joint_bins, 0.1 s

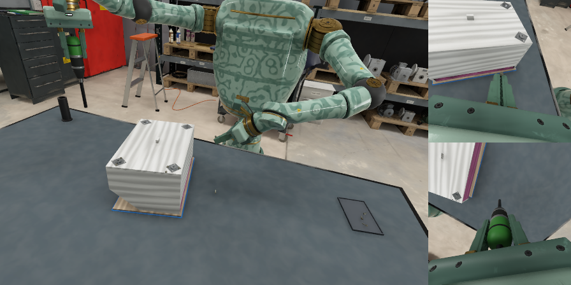R joints 96 33 -61 40 122 -141 0, 604 -398 400, 0 1 -100, 85 -52 0, 34. L joints 67 39 -87 95 119 -45 136, 453 33 178, 0 -77 -64, -100 0 -1, 2. Torso joints 384. Base. Camera 1100 289 574, -79 -33 -51, -44 89 10

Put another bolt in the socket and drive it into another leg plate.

128 128 128 128 128 128 128 58 128 128 128 128 128 128 128 0 128 128 130 122
